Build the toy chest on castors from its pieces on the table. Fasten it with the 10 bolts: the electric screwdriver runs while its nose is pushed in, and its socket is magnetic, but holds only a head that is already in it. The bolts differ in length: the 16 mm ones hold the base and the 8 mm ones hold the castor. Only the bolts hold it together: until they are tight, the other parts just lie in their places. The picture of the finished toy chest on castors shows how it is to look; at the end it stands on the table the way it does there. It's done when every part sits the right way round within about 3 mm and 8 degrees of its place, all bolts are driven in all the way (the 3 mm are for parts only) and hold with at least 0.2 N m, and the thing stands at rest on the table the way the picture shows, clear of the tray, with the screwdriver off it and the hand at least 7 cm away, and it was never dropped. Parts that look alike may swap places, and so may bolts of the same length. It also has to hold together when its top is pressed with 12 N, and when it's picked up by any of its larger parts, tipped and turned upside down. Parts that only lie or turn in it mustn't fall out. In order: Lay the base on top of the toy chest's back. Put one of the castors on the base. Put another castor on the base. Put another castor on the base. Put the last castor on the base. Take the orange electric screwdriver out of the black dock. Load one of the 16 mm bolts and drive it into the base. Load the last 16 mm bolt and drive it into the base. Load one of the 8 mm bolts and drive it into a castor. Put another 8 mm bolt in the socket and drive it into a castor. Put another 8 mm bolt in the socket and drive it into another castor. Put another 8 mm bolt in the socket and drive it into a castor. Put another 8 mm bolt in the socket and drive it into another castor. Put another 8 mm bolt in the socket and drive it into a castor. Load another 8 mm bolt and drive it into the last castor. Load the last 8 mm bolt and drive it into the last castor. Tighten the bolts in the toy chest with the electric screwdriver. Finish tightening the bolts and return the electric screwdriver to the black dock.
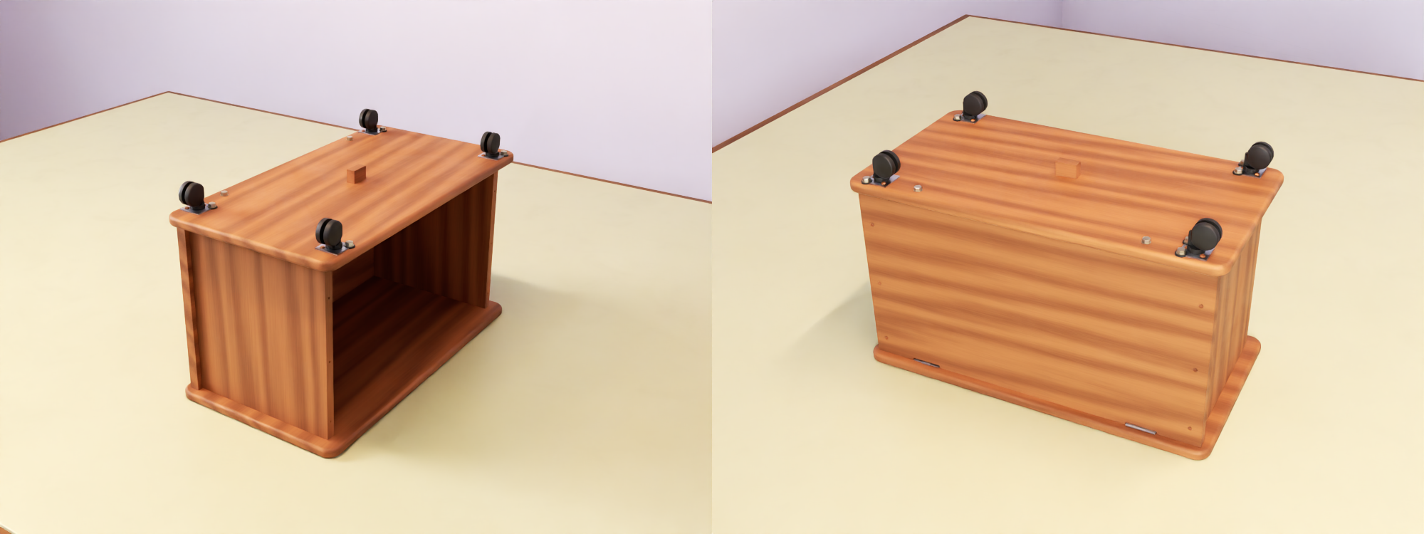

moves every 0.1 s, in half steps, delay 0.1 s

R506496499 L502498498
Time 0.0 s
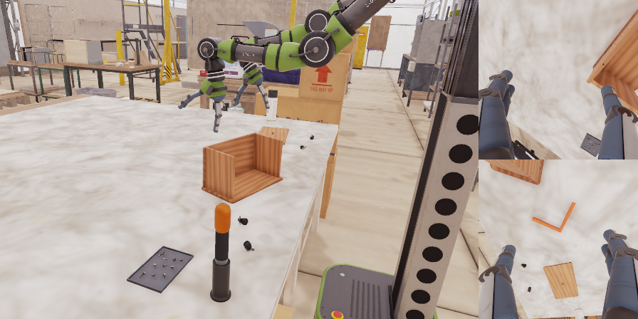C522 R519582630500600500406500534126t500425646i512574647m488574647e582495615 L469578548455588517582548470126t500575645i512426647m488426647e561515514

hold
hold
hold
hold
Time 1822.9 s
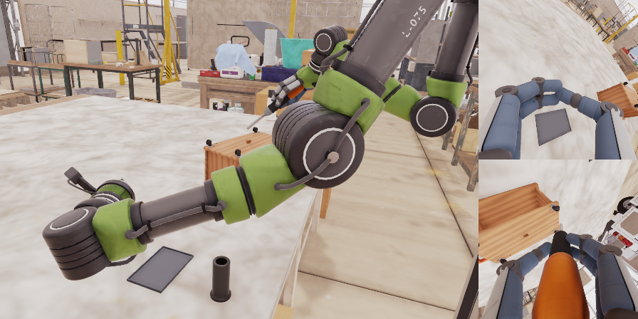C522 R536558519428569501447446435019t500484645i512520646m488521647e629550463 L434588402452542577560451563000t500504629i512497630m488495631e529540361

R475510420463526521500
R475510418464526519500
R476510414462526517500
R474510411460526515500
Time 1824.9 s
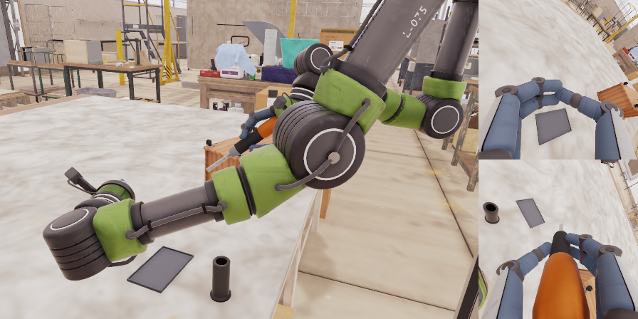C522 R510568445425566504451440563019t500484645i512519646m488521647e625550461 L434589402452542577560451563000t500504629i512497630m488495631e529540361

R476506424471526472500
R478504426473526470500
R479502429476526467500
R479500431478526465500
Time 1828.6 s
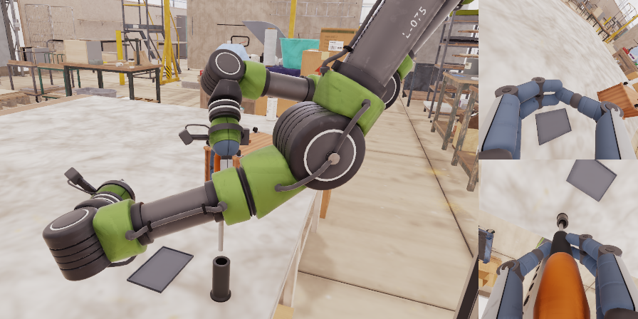C522 R495582403498600496482503598019t500484644i512519646m488521647e577532446 L434589402452542577560451563000t500504629i512497630m488495631e529540361

R507552505
R505550505
R506552503
R506558501
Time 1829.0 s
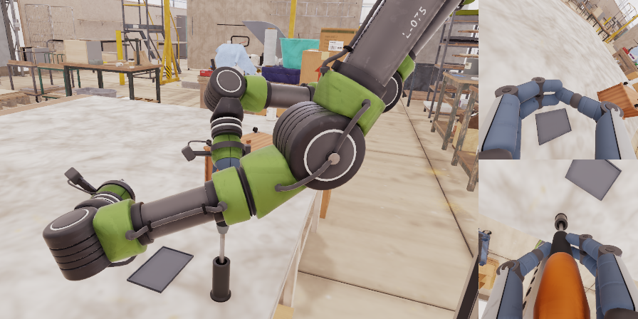C522 R496590404497600497482502598019t500484644i512519646m488521647e578533447 L434589402452542577560451563000t500504629i512497630m488495631e529540361

R504564499
R502562498
R502550498
R502534500
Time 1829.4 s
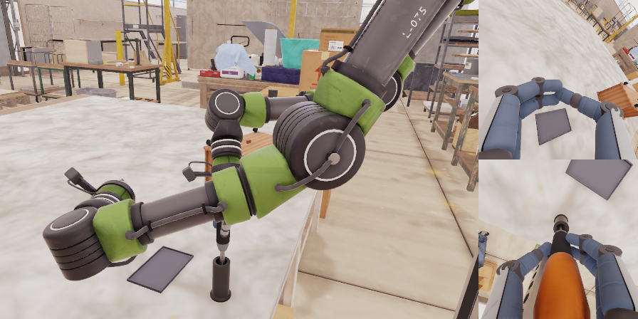C522 R496601404497600497482502598019t500484644i512519646m488521647e577532446 L434589402452542577560451563000t500504629i512497630m488495631e529540361

R502518500
hold
hold
hold
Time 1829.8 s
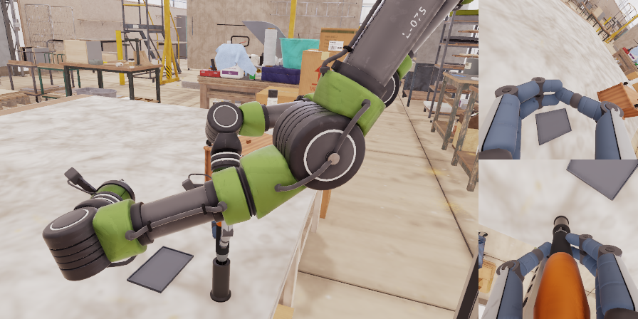C522 R496607404497600497482502598019t500484644i512519646m488521647e576531446 L434589402452542577560451563000t500504629i512497630m488495631e529540361

R504496501
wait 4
R504498501
R504502503
R504506503
R502510502
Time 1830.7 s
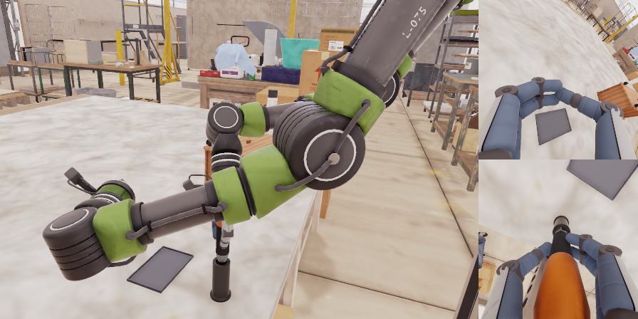C522 R496607404497600497482502598019t500484644i512519646m488521647e576531446 L434589402452542577560451563000t500504629i512497630m488495631e529540361

R502512502
R502512502
R504512503
R504508501
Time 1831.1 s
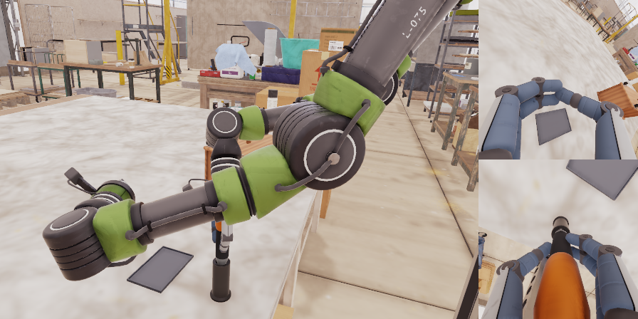C522 R496610404497600497482502598019t500484644i512519646m488521647e575531446 L434589402452542577560451563000t500504629i512497630m488495631e529540361

R504506501
R504504501
hold
hold
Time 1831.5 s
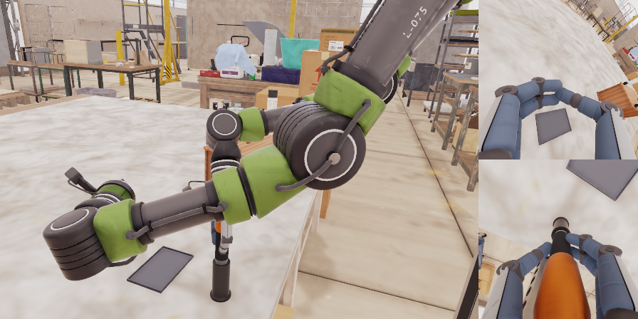C522 R496611404497600497482502598019t500484644i512519646m488521647e575530446 L434588402452542577560451563000t500504629i512497630m488495631e529540361

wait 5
Rt500511496i500490497m500490497
R504500501t500501500i500499500m500499500
R506496501t500499500i500501500m500501500
R506496501t500498500i500502500m500502500
R506490501t500500499i500500499m500500499
R504482501t500499500i500501500m500501500
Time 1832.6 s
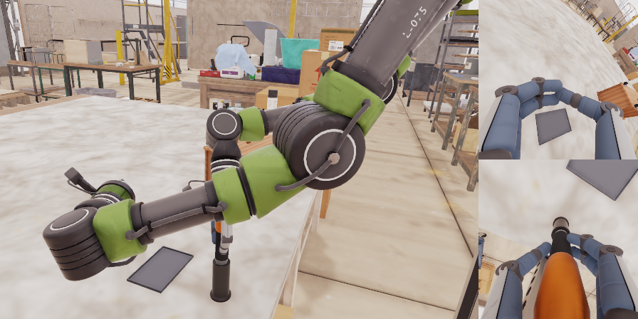C522 R496610404497600497482502598023t500481645i512521647m488523647e575530446 L434589402452542577560451563000t500504629i512497630m488495631e529540361

R502464500t500491500i500507500m500507500
R500442500t500480500i500518500m500517500
R500418500t500490501i500508500m500507500
R503396496t500489501i500510500m500509500
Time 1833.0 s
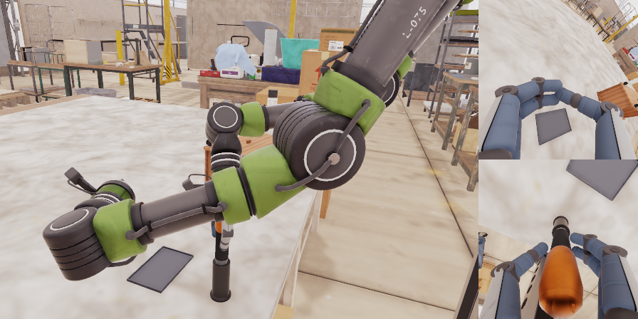C522 R496605404497600497482502598040t500472645i512529647m488530647e576531446 L434589402452542577560451563000t500504629i512497630m488495631e529540361

R505388495t500495500
R507392495t500490500i500509500m500509500
R504410499t500494500i500505500m500505500
R504434501t500495500i500504500m500504500
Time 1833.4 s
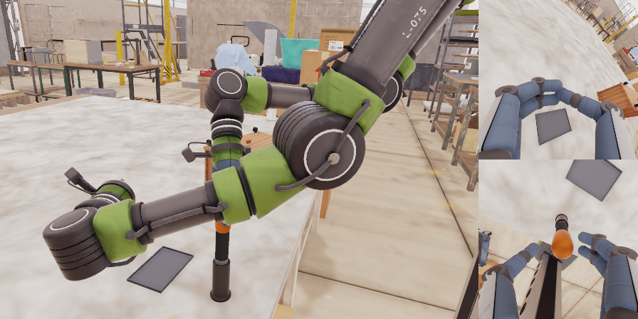C522 R496588403497600497482502598060t500461646i512539647m488539647e578533446 L434589402452542577560451563000t500504629i512497630m488495631e529540361

R502458502
R502478502
hold
hold
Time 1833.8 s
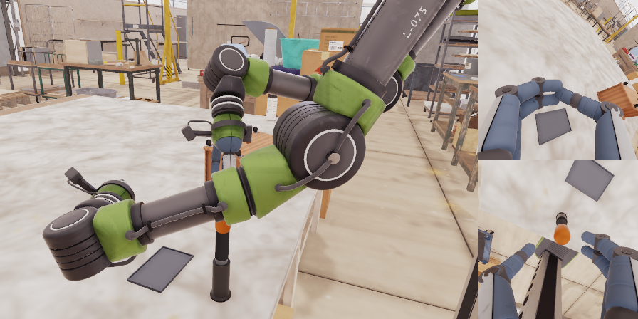C522 R496579403497600497482502598069t500457646i512542647m488542647e578532446 L434589402452542577560451563000t500504629i512497630m488495631e529540361

hold
R504498501
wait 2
Li500499500
Lt500502500i500498500m500499500
Lt500506501i500495501m500496500
Lt500507501i500494501m500494500
Lt500505500i500495500
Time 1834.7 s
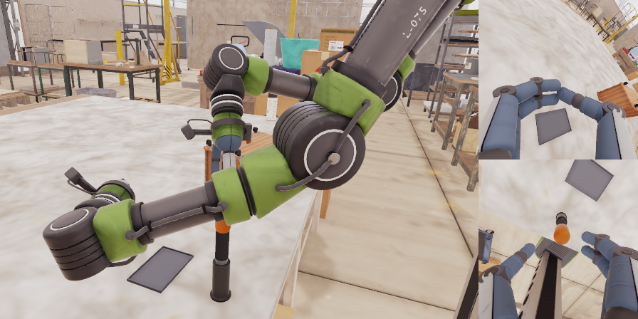C522 R496579403497600497482502598069t500456646i512542647m488542647e578532446 L434589402452542577560451563000t500508630i512494631m488493631e529540361

hold
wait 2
Lt500506500i500494500m500495500
Lt500508500i500492500m500492500
hold
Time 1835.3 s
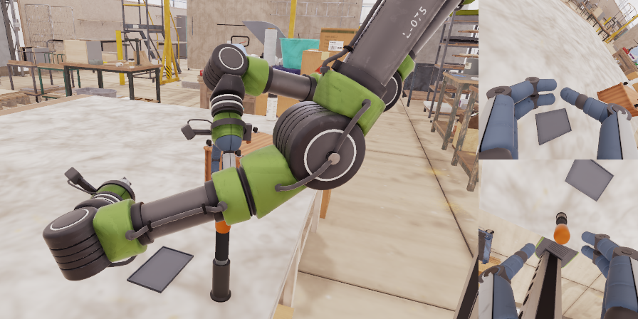C522 R496579403497600497482502598069t500456646i512542647m488542647e578532446 L434589402452542577560451563007t500513629i512489630m488488631e529540361

hold
hold
hold
Lt500506500i500494500m500494500
Lt500510500i500490500m500491500
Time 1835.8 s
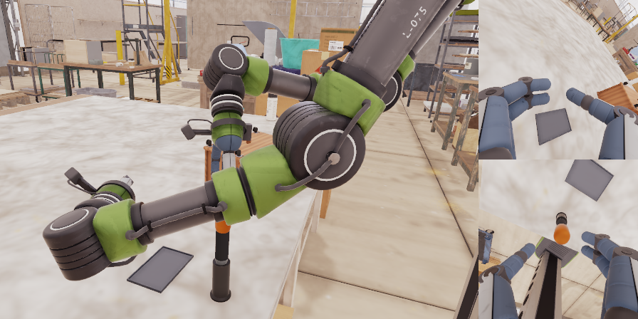C522 R496579403497600497482502598069t500456646i512542647m488542647e578532446 L434589402452542577560451563020t500519629i512482630m488482631e529540361

hold
hold
hold
hold
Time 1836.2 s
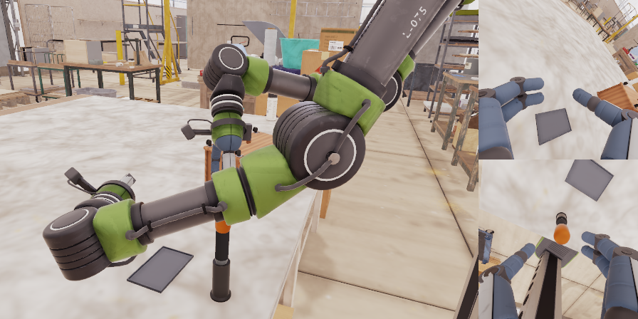C522 R496579403497600497482502598069t500456646i512542647m488542647e578532446 L434589402452542577560451563039t500529630i512473631m488473631e529540361

Lt500505501i500494501m500494501
Lt500507504i500492504m500492504
Lt500506504
Li500497503
Lt500504505i500497505m500496504
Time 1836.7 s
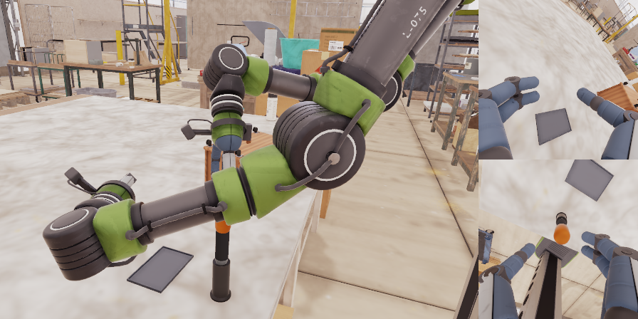C522 R496579403497600497482502598069t500456646i512542647m488542647e578532446 L434589402452542577560451563052t500535633i512465634m488466634e529540361

hold
Li500498503m500498503
hold
hold
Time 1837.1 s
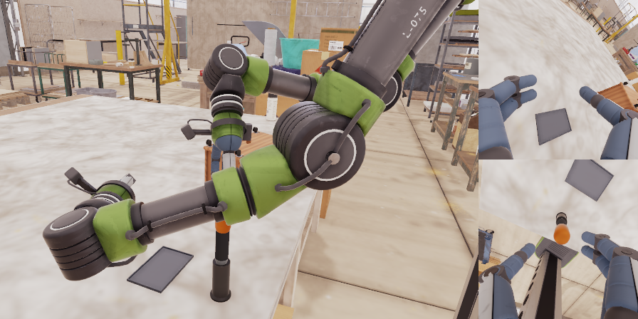C522 R496579403497600497482502598069t500456646i512542647m488542647e578532446 L434589402452542577560451563060t500539637i512462639m488462638e529540361

hold
hold
hold
hold
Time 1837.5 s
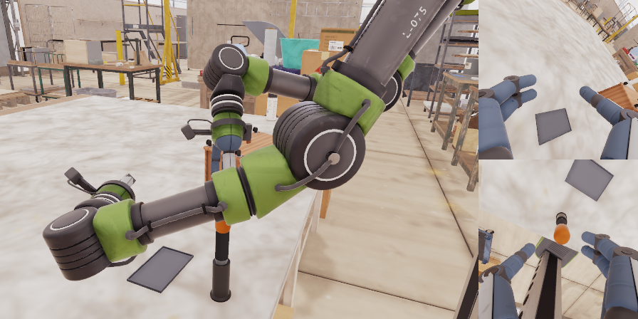C522 R496579403497600497482502598069t500456646i512542647m488542647e578532446 L434589402452542577560451563060t500539638i512462639m488462639e529540361

hold
hold
hold
hold
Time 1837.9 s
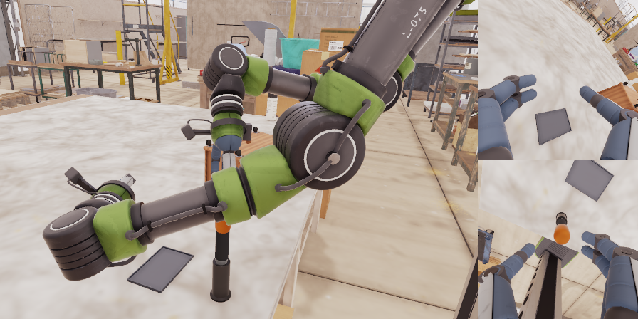C522 R496579403497600497482502598069t500456646i512542647m488542647e578532446 L434589402452542577560451563060t500539638i512462639m488462639e529540361

done
